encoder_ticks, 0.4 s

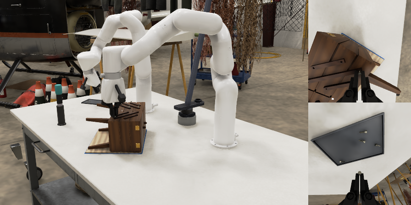R joints -34 6 -29 139 -34 42 129, 182 -721 82, -39 -17 -90, 27 -96 7, 2. L joints 37 8 -7 115 1 57 -67, 493 80 184, 1 0 -100, 99 -12 1, 6. Camera 1191 1366 635, -56 -78 -27, -81 58 -2
1666,2119,1718,3628,1660,2530,3516,2,2469,2139,1965,3356,2060,2694,1280,6

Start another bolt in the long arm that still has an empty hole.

1666,2119,1718,3628,1660,2530,3516,0,2426,2120,2009,3382,2052,2689,732,0
